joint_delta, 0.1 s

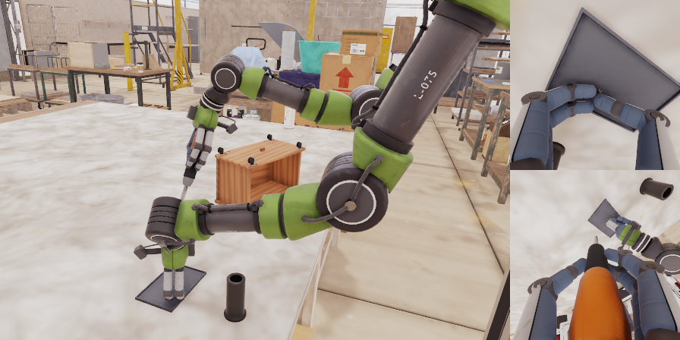R joints -29 33 75 -14 -78 -109, 647 124 254, 1 46 -89, -82 51 26, 19, tips 0 -17 144, 12 21 146, -12 17 146. L joints 15 14 62 41 -66 97, 562 280 2, 0 0 -100, 59 -81 0, 0, tips 0 7 127, 12 -7 129, -12 -8 129. Torso joints 716. Base. Camera 69 776 565, 48 -80 -35, -85 -53 4

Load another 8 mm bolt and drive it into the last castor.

R500500501500499499485t500520490i500483494m500484493 L500501497501502498500t500499500i500501500m500501500 B500500500
